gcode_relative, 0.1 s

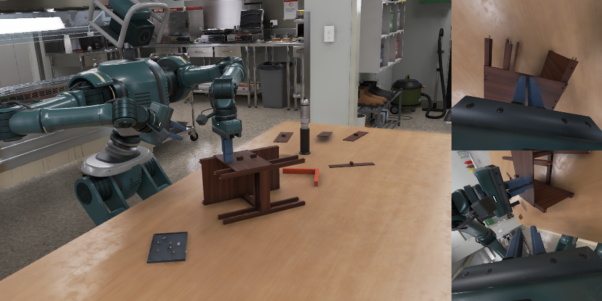R 380 -195 262, 12 88 -46, -18 -44 -88, 17. L 484 -104 170, 0 0 -100, -83 57 0, 7. Base. Camera 1186 -1207 595, -52 80 -29, 85 53 -5

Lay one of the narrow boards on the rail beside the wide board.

T2 G91 G1 X-0.4 Y-0.5 Z0.3 A0.0 B0.0 C0.0 S20.9
